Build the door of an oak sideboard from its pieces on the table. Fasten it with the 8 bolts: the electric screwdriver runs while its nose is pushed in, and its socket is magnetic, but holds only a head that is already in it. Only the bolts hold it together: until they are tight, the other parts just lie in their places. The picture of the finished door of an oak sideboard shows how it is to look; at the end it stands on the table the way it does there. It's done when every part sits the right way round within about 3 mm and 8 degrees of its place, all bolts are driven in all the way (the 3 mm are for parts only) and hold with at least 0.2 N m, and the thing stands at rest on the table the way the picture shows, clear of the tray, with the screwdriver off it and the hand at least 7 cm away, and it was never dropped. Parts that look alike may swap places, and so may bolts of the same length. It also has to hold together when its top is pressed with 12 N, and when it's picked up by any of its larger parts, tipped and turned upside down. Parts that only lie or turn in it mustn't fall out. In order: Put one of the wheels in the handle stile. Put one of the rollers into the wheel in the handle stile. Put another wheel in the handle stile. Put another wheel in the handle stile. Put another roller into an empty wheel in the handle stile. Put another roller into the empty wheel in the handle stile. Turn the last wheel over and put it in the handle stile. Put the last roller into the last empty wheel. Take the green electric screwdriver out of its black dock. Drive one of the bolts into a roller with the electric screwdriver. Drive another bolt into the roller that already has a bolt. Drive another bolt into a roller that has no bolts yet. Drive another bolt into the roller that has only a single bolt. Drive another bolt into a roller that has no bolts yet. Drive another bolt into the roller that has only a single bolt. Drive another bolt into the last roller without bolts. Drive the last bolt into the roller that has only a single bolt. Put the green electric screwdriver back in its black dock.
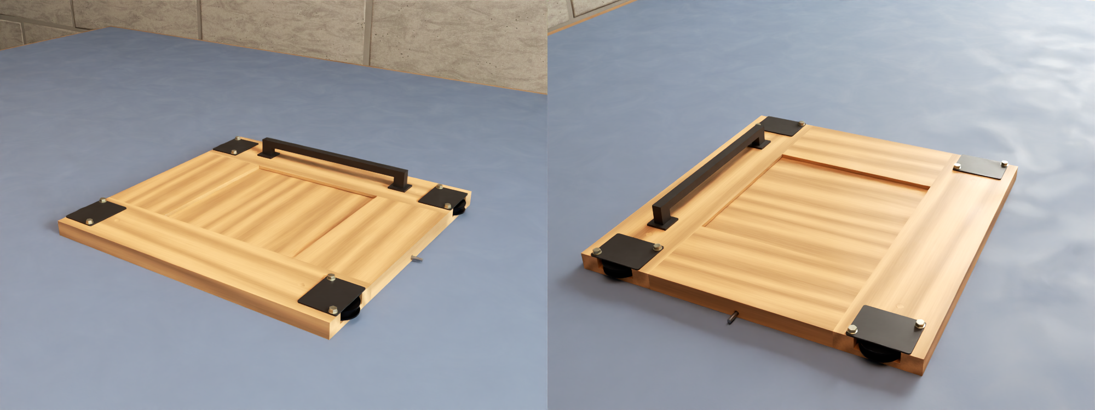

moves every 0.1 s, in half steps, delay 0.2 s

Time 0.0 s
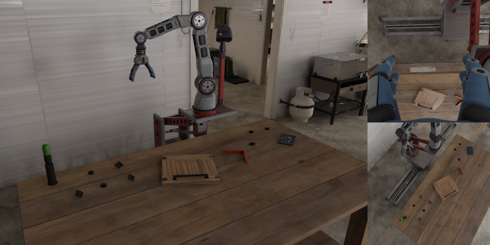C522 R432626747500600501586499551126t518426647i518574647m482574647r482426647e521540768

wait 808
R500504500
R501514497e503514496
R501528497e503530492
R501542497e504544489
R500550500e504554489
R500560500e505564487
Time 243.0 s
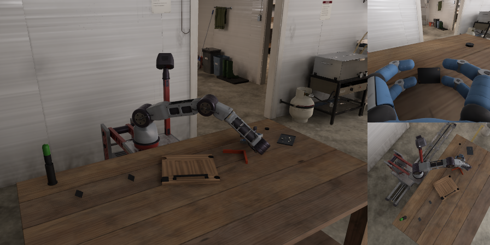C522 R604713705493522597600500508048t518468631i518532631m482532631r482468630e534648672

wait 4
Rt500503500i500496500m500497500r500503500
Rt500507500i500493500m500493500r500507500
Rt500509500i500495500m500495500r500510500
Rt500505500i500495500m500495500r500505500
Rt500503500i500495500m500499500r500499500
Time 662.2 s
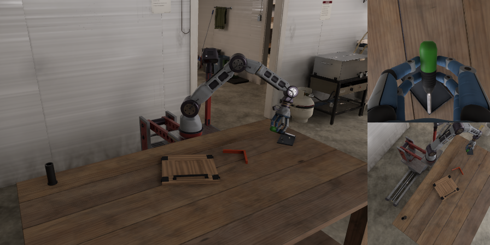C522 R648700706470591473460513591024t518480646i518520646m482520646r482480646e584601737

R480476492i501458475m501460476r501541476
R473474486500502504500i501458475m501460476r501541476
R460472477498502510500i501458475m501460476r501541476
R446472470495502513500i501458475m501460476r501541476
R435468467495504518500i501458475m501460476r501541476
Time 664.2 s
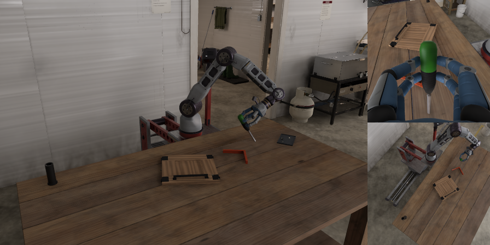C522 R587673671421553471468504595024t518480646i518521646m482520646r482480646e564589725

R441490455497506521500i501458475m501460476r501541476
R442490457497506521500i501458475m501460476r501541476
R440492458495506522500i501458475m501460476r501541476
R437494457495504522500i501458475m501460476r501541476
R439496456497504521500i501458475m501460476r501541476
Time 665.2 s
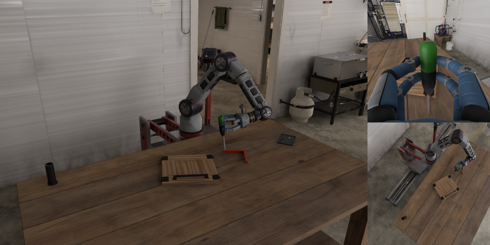C522 R554668649404518478478499597024t518480646i518521646m482520646r482480646e561593708

R462512472497502512500i501458475m501460477r501541476
R472516478498502510500i501458475m501460477r501541476
R485522487i501458475m501460476r501541476
R496520495i501458475m501460476r501541476
R500510500i501458475m501460477r501541476
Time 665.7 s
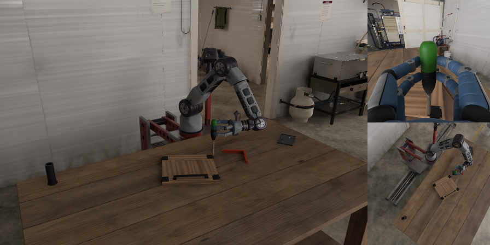C522 R542672641402503482482498598024t518480646i518521646m482520646r482480646e560598698

Ri501458475m501460477r501541476
R500500500i501458475m501460476r501541475
Ri501458475m501460476r501541475
R500498500501500502500i501458475m501460477r501541476
R500498500i501458475m501460476r501541476
Ri501458475m501460476r501541476
Ri501458475m501460476r501541476
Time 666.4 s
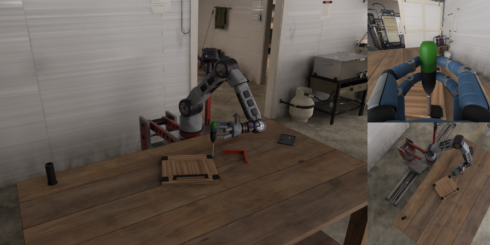C522 R542674641402502482482498598024t518480646i518521646m482520646r482480645e561600697

Ri501458475m501460477r501541476
Ri501458475m501460477r501541476
Ri501458475m501460476r501541476
Ri501458475m501460476r501541476
Ri501458475m501460477r501541476
Ri501458475m501460477r501541476
Ri501458475m501460477r501541476
Ri501458475m501460476r501541476
Ri501458475m501460476r501541476
Ri501458475m501460477r501541476
Ri501458475m501460477r501541476
Ri501458475m501460477r501541476
Ri501458475m501460477r501541476
Ri501458475m501460477r501541476
Ri501458475m501460477r501541476
Ri501458475m501460477r501541476
Ri501458475m501460477r501541476
Ri501458475m501460477r501541476
Ri501458475m501460477r501541476
Ri501458475m501460477r501541476
Ri501458475m501460477r501541476
Ri501458475m501460477r501541476
Ri501458475m501460477r501541476
Ri501458475m501460477r501541476
Ri501458475m501460477r501541476
Ri501458475m501460477r501541476
Ri501458475m501460477r501541476
Ri501458475m501460477r501541476
Ri501458475m501460477r501541476
Ri501458475m501460477r501541476
Ri501458475m501460477r501541476
Ri501458475m501460477r501541476
Ri501458475m501460477r501541476
Ri501458475m501460477r501541476
Ri501458475m501460477r501541476
Ri501458475m501460477r501541476
Ri501458475m501460477r501541476
Ri501458475m501460477r501541476
Ri501458475m501460477r501541476
R500502500i501458475m501460477r501541476
R500504500i501458475m501460477r501541476
Ri501458475m501460477r501541476
R501502502i501458475m501460477r501541476
R501502502i501458475m501460477r501541476
R500504500i501458475m501460477r501541476
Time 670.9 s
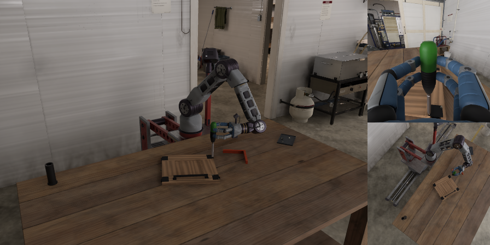C522 R542674640402502482482498598024t518480646i518521646m482520646r482480645e562601696

Ri501458475m501460477r501541476
R500502500i501458475m501460477r501541476
R500502500i501458475m501460477r501541476
R500504500i501458475m501460477r501541476
Ri501458475m501460477r501541476
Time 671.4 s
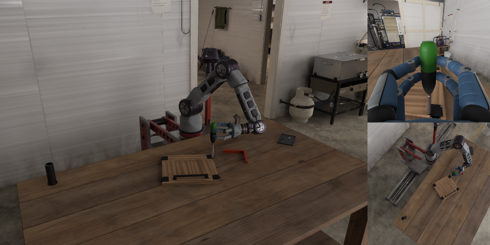C522 R542675641402502482482498598024t518480646i518521646m482520646r482480645e562601696

R500502500i501458475m501460477r501541476
R500502500i501458475m501460477r501541476
R500500500i501458475m501460477r501541476
Ri501458476m501460477r501541476
Ri501458476m501460477r501541476
Ri501458475m501460477r501541476
Ri501458475m501460477r501541476
Ri501458475m501460477r501541476
Ri501458476m501460477r501541476
Ri501458476m501460477r501541476
Ri501458475m501460477r501541476
Ri501458475m501460477r501541476
Ri501458476m501460477r501541476
Ri501458476m501460477r501541476
Ri501458476m501460477r501541476
Ri501458475m501460477r501541476
Ri501458475m501460477r501541476
Ri501458476m501460477r501541476
Ri501458476m501460477r501541476
Ri501458476m501460477r501541476
Ri501458476m501460477r501541476
Ri501458476m501460477r501541476
Ri501458476m501460477r501541476
Ri501458476m501460477r501541476
Ri501458476m501460477r501541476
Ri501458476m501460477r501541476
Ri501458476m501460477r501541476
Ri501458476m501460477r501541476
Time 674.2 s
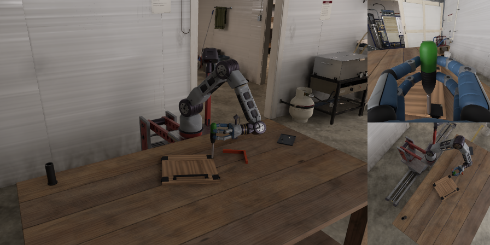C522 R542676641402502482482498598024t518480646i518521646m482520646r482480645e562601696

Ri501458476m501460477r501541476
Ri501458476m501460477r501541476
Ri501458476m501460477r501541476
Ri501458476m501460477r501541476
Ri501458476m501460477r501541476
Ri501458476m501460477r501541476
Ri501458476m501460477r501541476
Ri501458476m501460477r501541476
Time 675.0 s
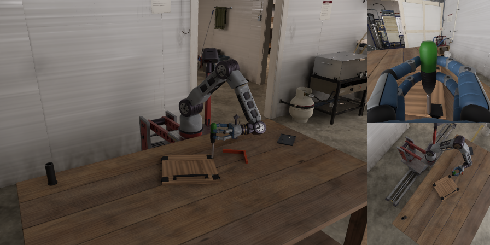C522 R542676641402502482482498598024t518480646i518521646m482520646r482480645e562601696

Ri501458476m501460477r501541476
R500502500i501458476m501460477r501541476
R498506501i501458476m501460477r501541476
R498510501i501458476m501460477r501541476
Ri501458476m501460477r501541476
Ri501458475m501460477r501541476
Ri501458475m501460477r501541476
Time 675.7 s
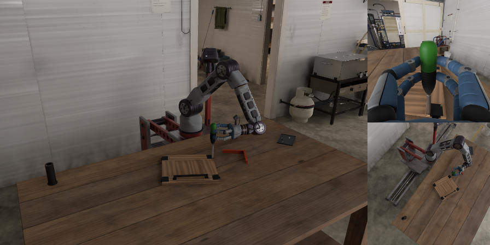C522 R542676641402502482482498598024t518480646i518521646m482520646r482480645e563602695

Ri501458475m501460477r501541476
Ri501458476m501460477r501541476
Ri501458476m501460477r501541476
Ri501458475m501460477r501541476
Ri501458475m501460477r501541476
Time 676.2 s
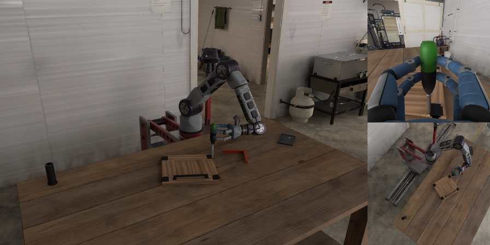C522 R542677641402502482482498598024t518480646i518521646m482520646r482480645e563602695

Ri501458475m501460477r501541476
Ri501458476m501460477r501541476
Ri501458476m501460477r501541476
R500504500i501458475m501460477r501541476
Ri501458475m501460477r501541476
